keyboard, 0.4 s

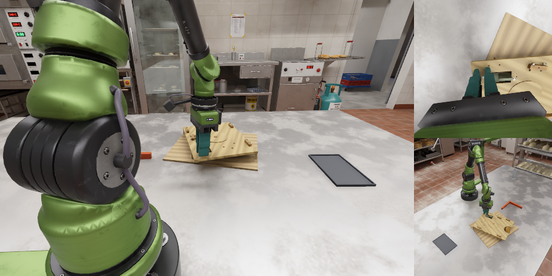R -16 264 481, -5 100 -3, -33 1 94, 12. Camera 314, -1 43 90, 100 1 0

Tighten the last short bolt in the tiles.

> d1 s4 q16
